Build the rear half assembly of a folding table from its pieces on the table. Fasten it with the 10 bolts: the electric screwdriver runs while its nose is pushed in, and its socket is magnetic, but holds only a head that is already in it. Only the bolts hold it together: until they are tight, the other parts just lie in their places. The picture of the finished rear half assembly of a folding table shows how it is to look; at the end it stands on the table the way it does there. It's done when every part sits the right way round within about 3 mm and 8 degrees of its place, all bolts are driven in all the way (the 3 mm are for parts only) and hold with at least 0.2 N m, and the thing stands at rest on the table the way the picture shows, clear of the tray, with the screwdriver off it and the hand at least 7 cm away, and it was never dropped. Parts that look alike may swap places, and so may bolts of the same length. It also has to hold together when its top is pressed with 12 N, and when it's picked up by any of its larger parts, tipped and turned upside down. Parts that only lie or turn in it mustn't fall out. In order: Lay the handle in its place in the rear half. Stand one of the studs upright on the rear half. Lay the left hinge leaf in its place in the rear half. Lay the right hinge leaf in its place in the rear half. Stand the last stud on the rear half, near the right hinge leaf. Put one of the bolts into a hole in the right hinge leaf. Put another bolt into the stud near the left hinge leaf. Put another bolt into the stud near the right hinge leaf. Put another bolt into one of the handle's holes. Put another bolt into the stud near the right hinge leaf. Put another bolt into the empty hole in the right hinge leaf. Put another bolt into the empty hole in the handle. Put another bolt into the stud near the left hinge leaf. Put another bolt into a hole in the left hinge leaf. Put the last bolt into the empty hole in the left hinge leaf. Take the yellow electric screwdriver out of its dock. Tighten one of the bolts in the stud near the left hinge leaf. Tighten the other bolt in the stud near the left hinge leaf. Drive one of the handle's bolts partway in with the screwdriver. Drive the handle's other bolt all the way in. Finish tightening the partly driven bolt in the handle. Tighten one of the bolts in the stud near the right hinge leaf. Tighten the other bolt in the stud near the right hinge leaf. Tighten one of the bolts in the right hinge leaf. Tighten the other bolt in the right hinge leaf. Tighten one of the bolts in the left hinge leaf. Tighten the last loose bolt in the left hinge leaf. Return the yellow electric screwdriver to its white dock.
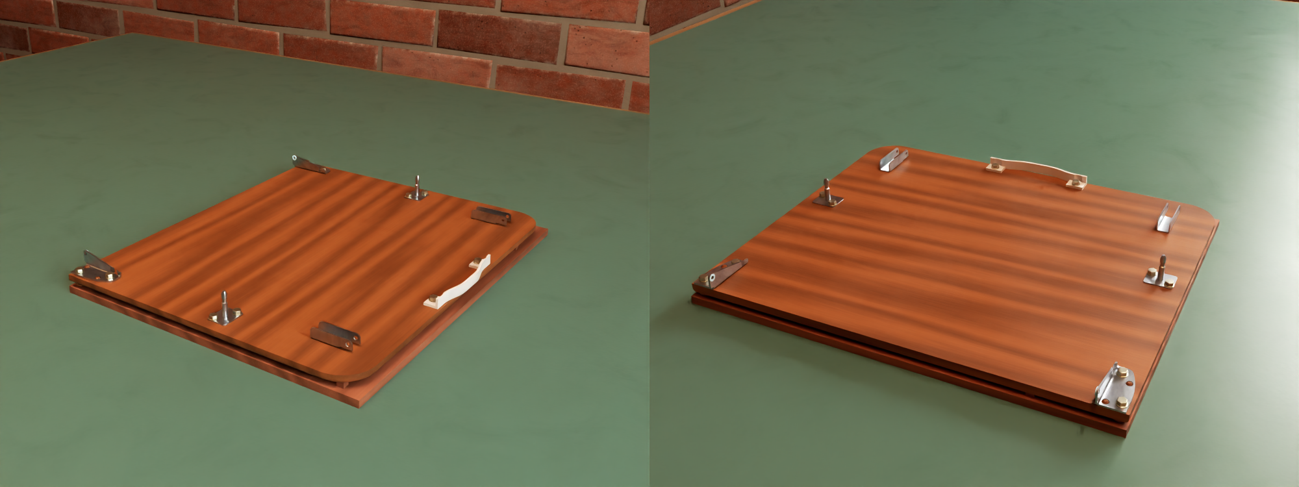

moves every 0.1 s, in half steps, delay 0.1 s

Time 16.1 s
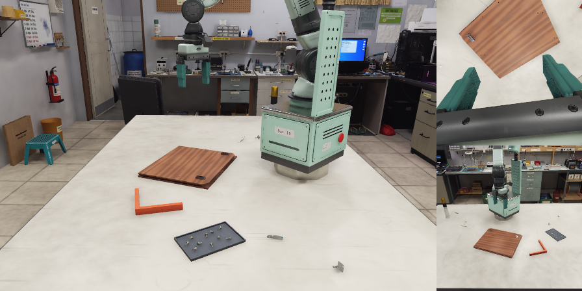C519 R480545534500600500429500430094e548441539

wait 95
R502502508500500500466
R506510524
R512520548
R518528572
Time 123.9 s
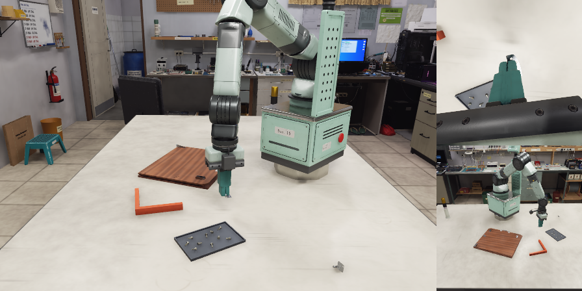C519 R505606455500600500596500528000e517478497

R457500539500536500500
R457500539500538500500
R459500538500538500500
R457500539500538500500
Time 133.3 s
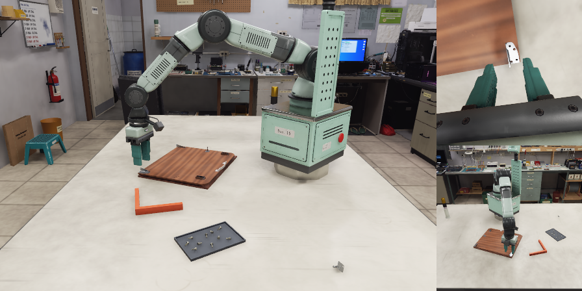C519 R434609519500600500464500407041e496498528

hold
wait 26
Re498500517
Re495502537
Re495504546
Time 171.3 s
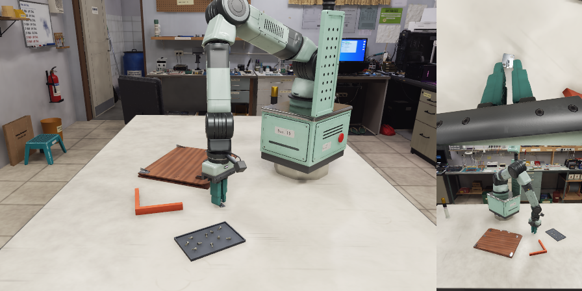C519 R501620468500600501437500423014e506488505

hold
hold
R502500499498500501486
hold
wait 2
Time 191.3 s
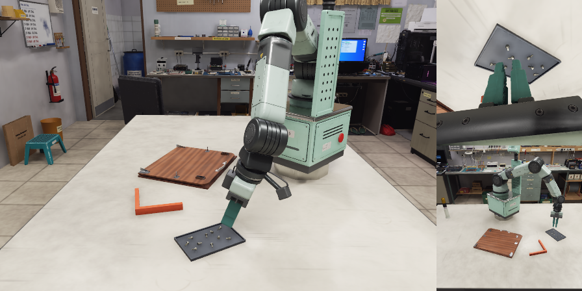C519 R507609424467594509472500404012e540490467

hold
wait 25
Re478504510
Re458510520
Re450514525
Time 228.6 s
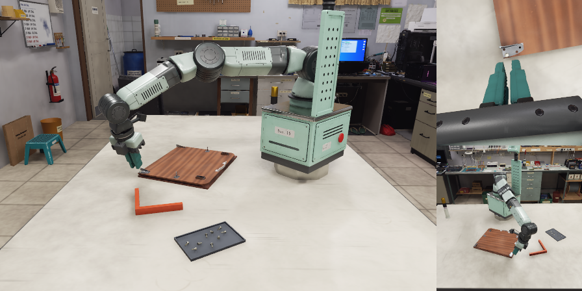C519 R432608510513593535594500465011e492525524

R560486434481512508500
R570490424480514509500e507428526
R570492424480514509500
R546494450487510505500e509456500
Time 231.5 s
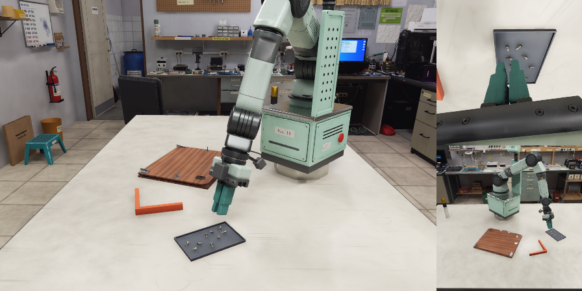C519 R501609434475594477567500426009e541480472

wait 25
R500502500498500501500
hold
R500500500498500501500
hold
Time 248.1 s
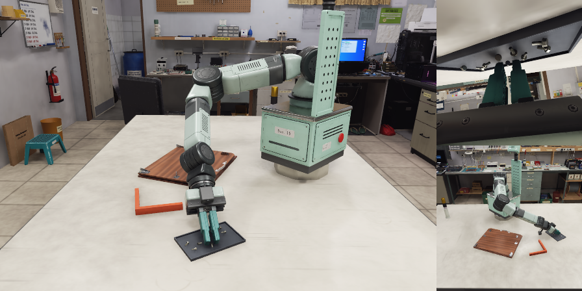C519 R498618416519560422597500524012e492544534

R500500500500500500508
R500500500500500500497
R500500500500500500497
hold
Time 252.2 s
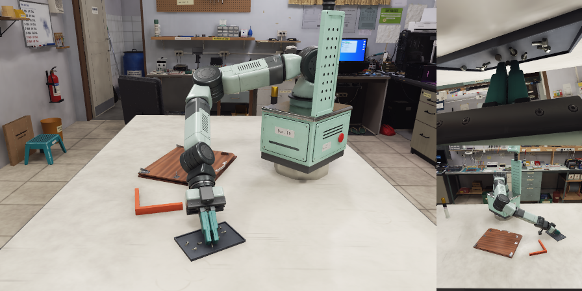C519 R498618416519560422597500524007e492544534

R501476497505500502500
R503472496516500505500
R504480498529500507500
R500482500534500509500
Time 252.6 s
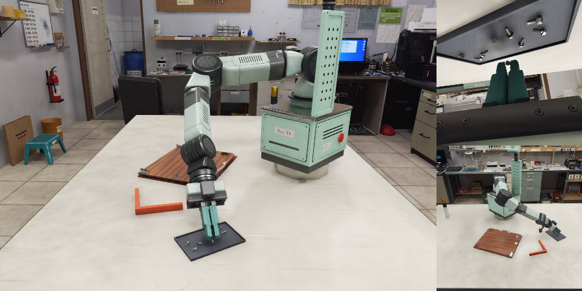C519 R498614416517566427597500524007e491534529

R499484503536500508500
R498482508539502509500
R498480517539504509500
R492480540534508509500e531424465
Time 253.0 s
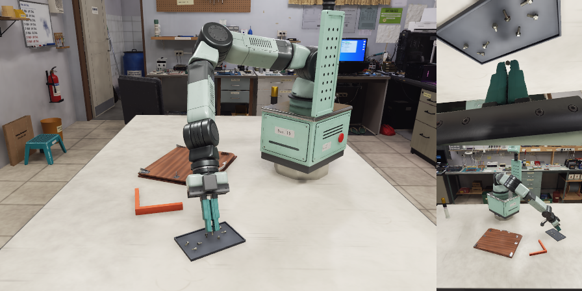C519 R498610417512584448597500523007e496511512

R487482568528512506500
R483486591522516504500
R481490605519518501500
R481492610514520501500
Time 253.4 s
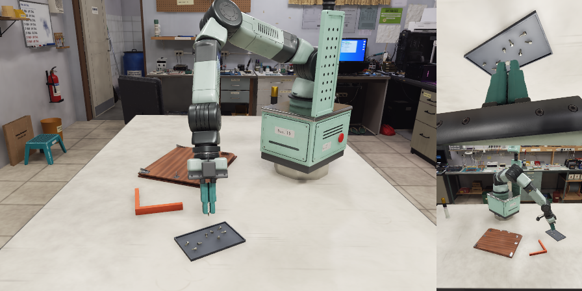C519 R495606433504593464599501513007e502495509

R481492610514520501500
R483492609513520500500
R484496606512520498500
R485498608515522499500
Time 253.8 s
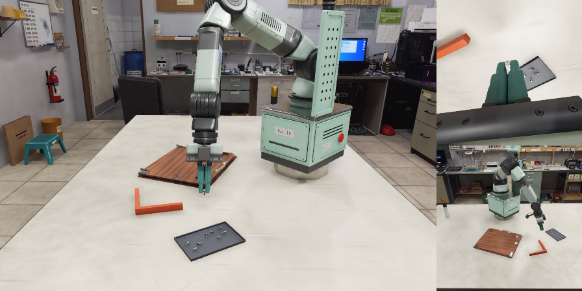C519 R491604457499596473600500497007e505482517

R484498610515522499500
R485498608515522499500
R487500607514522497500
R487500611516522496500
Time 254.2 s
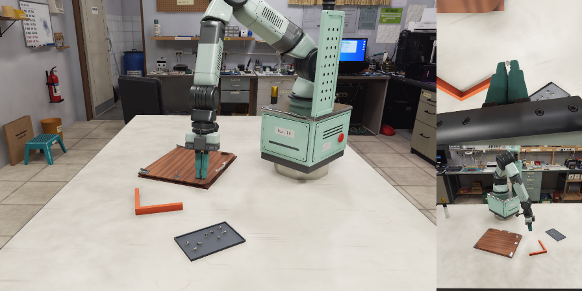C519 R488604480496599484598500481007e508475524

R488500613516522496500
R491502611515524494500
R492504613515524494500
R493504610515524494500
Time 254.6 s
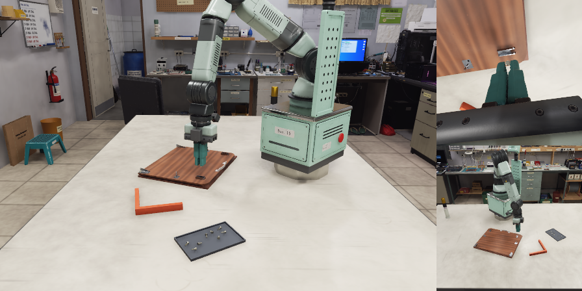C519 R486604505498600495593500464007e509472533

R494506612515524494500
R495508609514524492500
R498508607513524491500
R499510609513526491500
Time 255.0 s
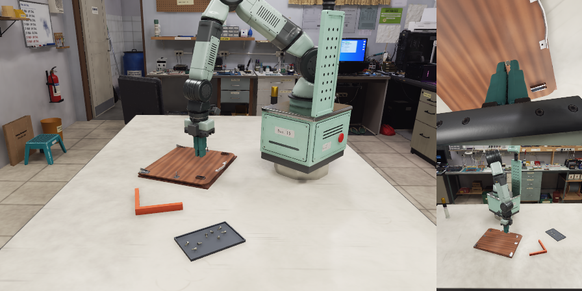C519 R485606529504600506585500447007e509472543

R498512607513526491500
R498512607515526490500
R499512600513524491500
R501512586511520492500
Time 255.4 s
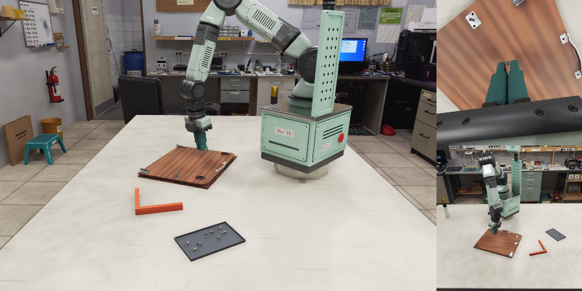C519 R485608552513598514573500432007e508475554

R502510567508516494500
R502508551506514494500
R501506536504508495500
R501502520503504496500
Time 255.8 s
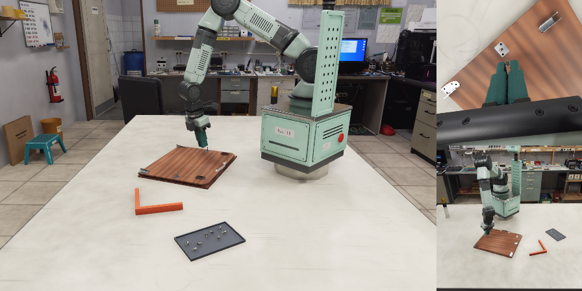C519 R486610566520596517565500424007e507478561

R501502506
hold
hold
hold
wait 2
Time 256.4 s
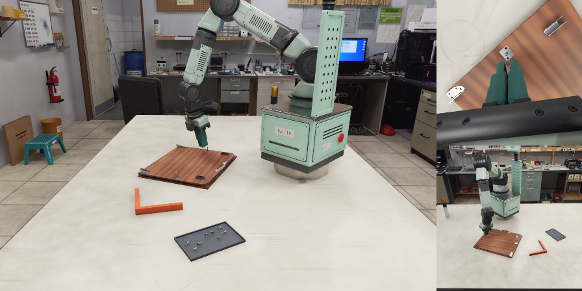C519 R486610567521596518564500423007e506479562

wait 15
R501504502
R502514504
R502522504
R502522504
R501518502
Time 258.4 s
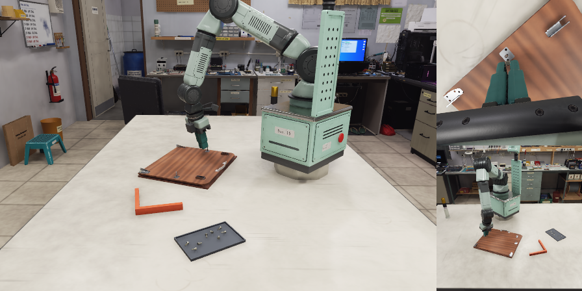C519 R486613568521596518564500423007e505481563

R500510500
R500506500
R500504500
R500504500
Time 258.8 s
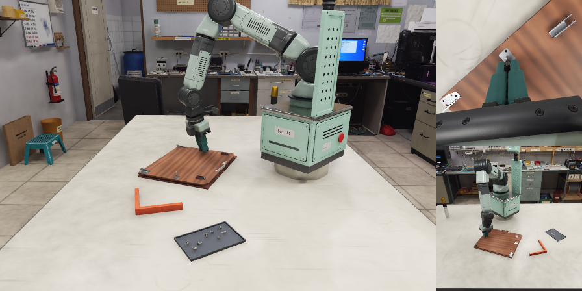C519 R486616568521596518564500423007e504484562

hold
R500502500
R500502500
R500502500
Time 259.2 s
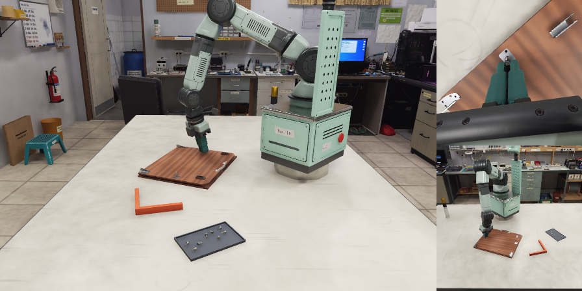C519 R486616568521596518564500423007e504484562

hold
hold
hold
hold
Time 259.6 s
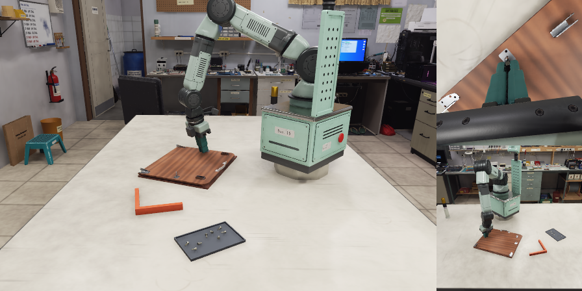C519 R486617568521596518564500423007e504484562

Re498498492
hold
R500500500500500500514
R500500500500500500504
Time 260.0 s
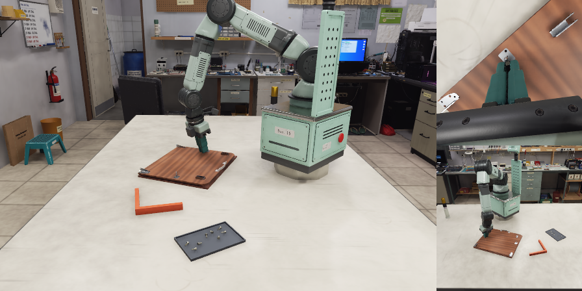C519 R486617568521596518564500423007e503484561

R500498500
R500488500
R500476500
R496470497
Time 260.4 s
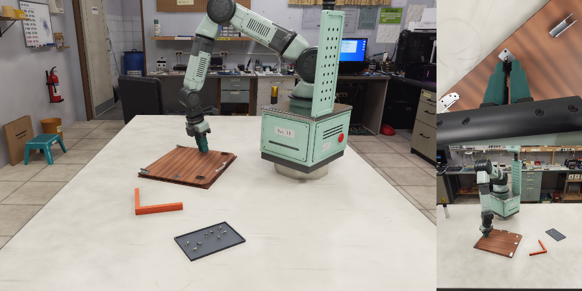C519 R486616568521596518564500423011e504483561

R494472494
R494480494
R495488496
R497494499
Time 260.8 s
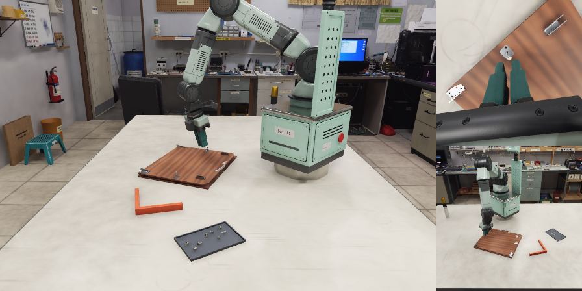C519 R485610567521596518564500423011e506479561

hold
hold
hold
hold
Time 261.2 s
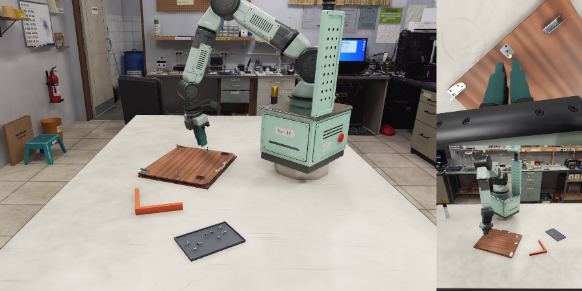C519 R485609567521596518564500423011e507479561

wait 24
Re502502512
Re506508537
Re512512557
Re513518563
Re514522565
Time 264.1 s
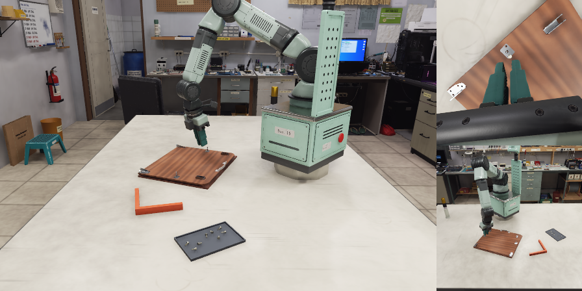C519 R485609567521596518564500423011e508480568

Re516528568
Re519534569
Re518540568
Re522548570
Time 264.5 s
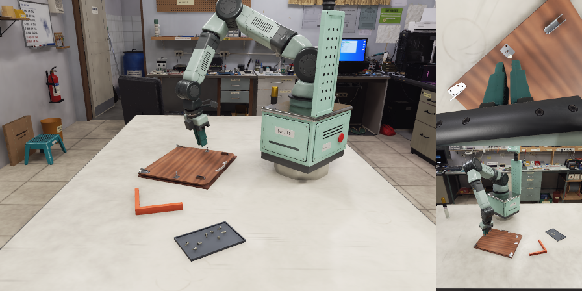C519 R485609567521596518564500423011e512486583

Re519546558
hold
hold
hold
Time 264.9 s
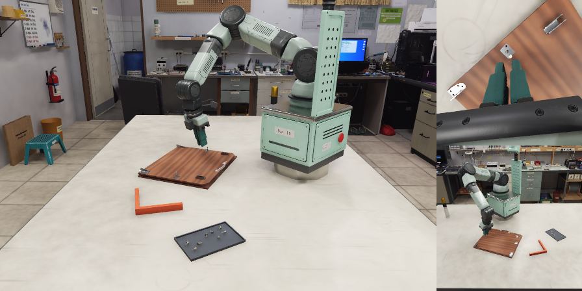C519 R485609567521596518564500423011e515494594

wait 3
R500500500500500500505
R500498487498502501500
R500496466497506504500
R499492439497510506497e489496483
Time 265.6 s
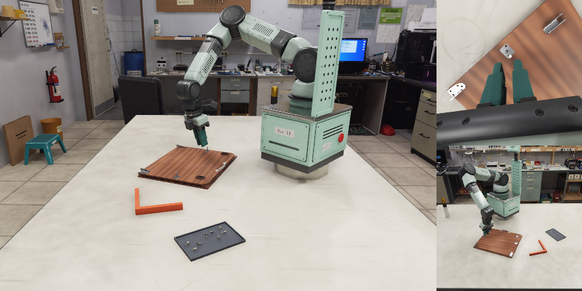C519 R485609566521596517563500423016e515494594

R500488416493514508500
R504488398491516509500
R504488393492516511500
R507492390492516511500e475490452
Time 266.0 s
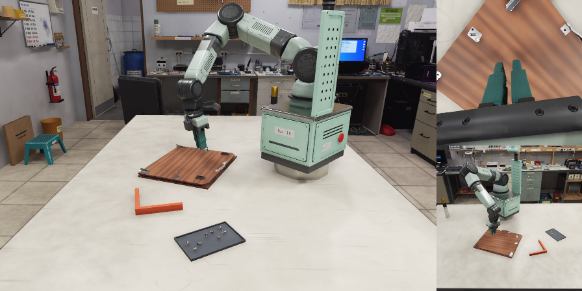C519 R485607549517598511556500417013e512492588

R507494394492516511500
R511494392493518513500
R513494393493518513500e476490438
R514496395493516513500
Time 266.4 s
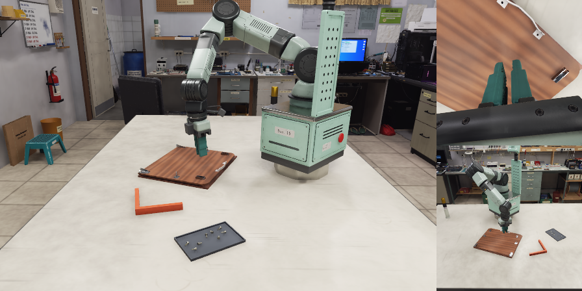C519 R486605526508600505545501411013e506489575

R512498396493516513500
R513498393493516513500
R516498394495516512500e481502417
R515500397495516512500
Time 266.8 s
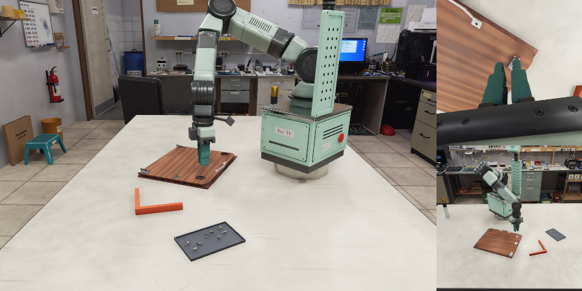C519 R489605503499600500534500406013e501488559

R517502396496516514500
R519504392496516514500
R518504398496516514500e496516407
R520504394496516514500
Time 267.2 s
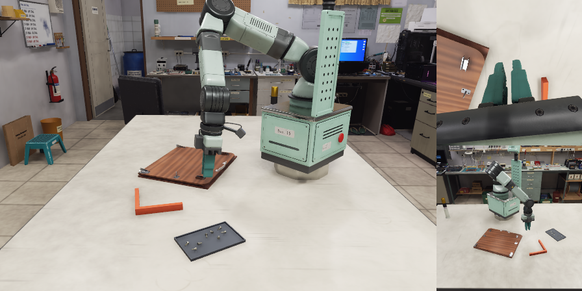C519 R492605480489599498522501403013e498489539

R521506398499514514500
R521508400499514514500
R525508398499514514500e516528403
R523508406499514514500
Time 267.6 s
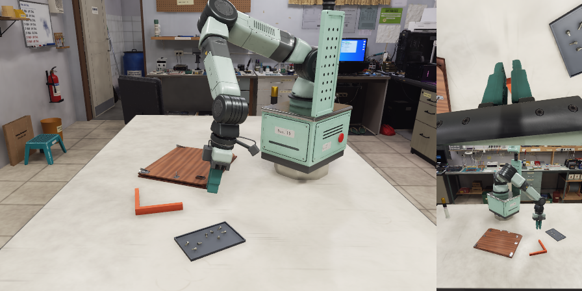C519 R497607457479598498511501401013e499494517

R524508413498514513500
R521508421498512510500
R518508436500508509500
R513506452499506507500
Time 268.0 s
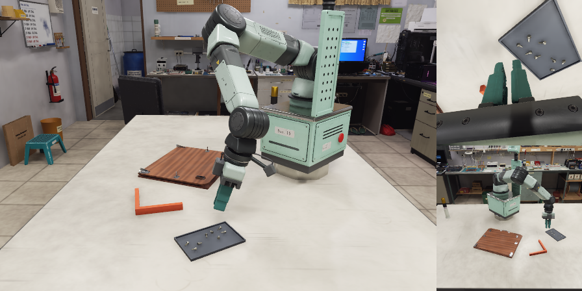C519 R502608438470595500501501400013e504500499

R511504469498504505500
R504502482
R501500493
hold
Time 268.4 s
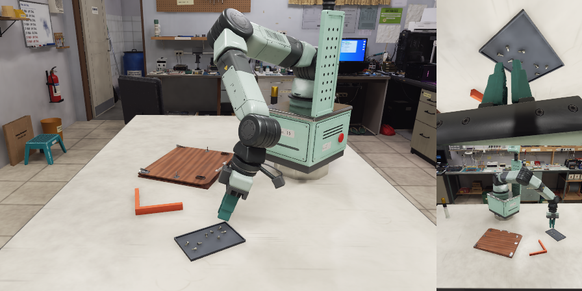C519 R504609430466594501497500400013e508502491

hold
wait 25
R500500500501500502500
R500504500500500509500
R500508500500502516500
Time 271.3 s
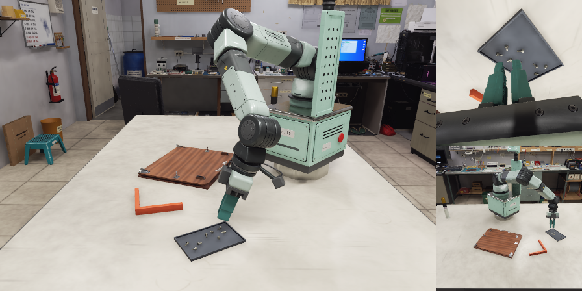C519 R504609430465594501497500400013e508502491

R501510502502502524500
R501512502503502530500e527514458
R498514501503500535500
R498514501501500536500
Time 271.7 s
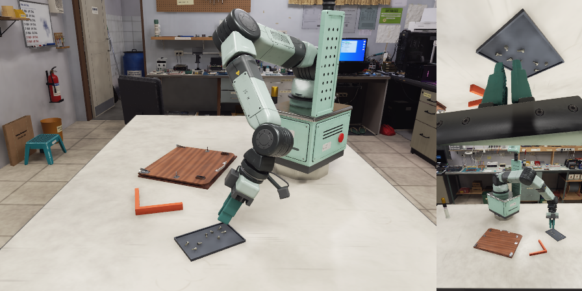C519 R504611430450587502496501400013e513504484

R500512500501502536500
R500512500500502534500
R500510500502500529500
R501508502501500522500
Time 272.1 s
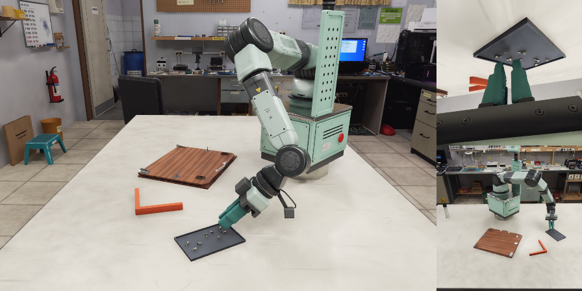C519 R503614430429570503495500400013e521509474

R503508501500500518500
R500510500499502512500
R500514500501502506500
R500514500
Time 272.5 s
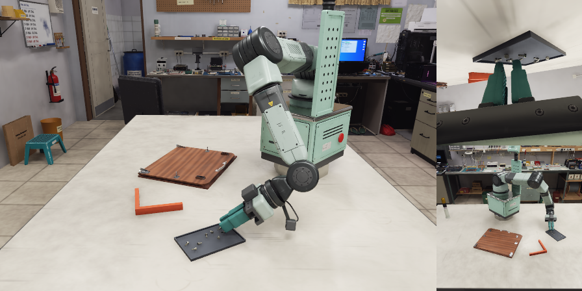C519 R504616431420560504495500400013e525514469

R501510502
hold
hold
hold
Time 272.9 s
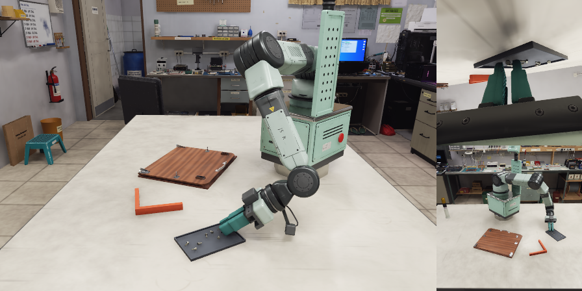C519 R504618431420559505495501400013e526516468

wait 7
R500500500500500500497
hold
R500500500500500500508
hold
R500500500500500500497
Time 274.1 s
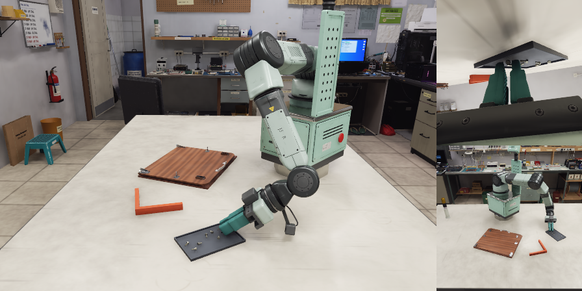C519 R504618431420559505495501400011e526516468

hold
hold
hold
hold
hold
